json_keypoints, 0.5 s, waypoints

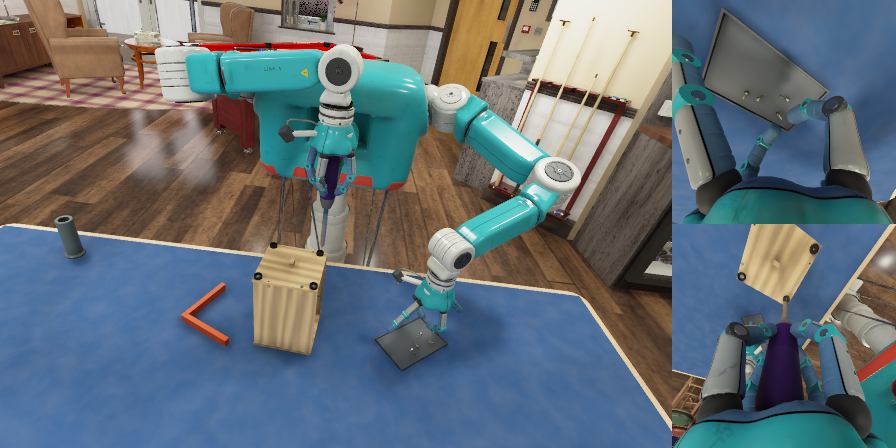R 406 6 359, 3 0 -100, -95 32 -3, 25, tips 0 -19 123, 18 0 123, 0 19 122, -19 0 123. L 426 264 54, 0 0 -100, -88 -47 1, 14, tips 0 14 111, 96 0 109, 0 -14 111, -96 0 109. Base. Camera 1038 39 695, -83 -1 -55, -9 99 11
{"right": {"points": [401.4, 5.8, 479.4, 426.7, -1.6, 360.2, 384.3, 13.0, 358.7], "thumb": [0.0, -19.4, 122.6], "index": [18.4, 0.0, 123.0], "middle": [0.0, 18.9, 122.1], "ring": [-19.1, 0.0, 123.1]}, "left": {"points": [427.0, 264.6, 173.7, 411.4, 256.1, 53.8, 441.4, 272.3, 53.7], "thumb": [0.0, 13.7, 110.9], "index": [96.1, 0.0, 108.6], "middle": [0.0, -13.7, 111.2], "ring": [-96.0, 0.0, 108.7]}, "base": [0.0, 0.0, 0.000]}

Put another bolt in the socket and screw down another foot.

{"right": {"points": [401.2, 6.1, 481.2, 420.1, 1.3, 361.9, 391.1, 11.3, 360.8], "thumb": [0.0, 0.6, 111.6], "index": [-10.6, -2.0, 104.9], "middle": [-1.0, -7.1, 107.1], "ring": [10.9, -2.0, 103.2]}, "left": {"points": [426.5, 264.7, 171.0, 410.7, 257.0, 51.1, 441.1, 272.6, 50.9], "thumb": [0.0, 13.8, 110.9], "index": [96.4, 0.0, 108.4], "middle": [0.0, -13.8, 111.2], "ring": [-96.2, 0.0, 108.4]}, "base": [-0.2, 0.1, -0.001]}
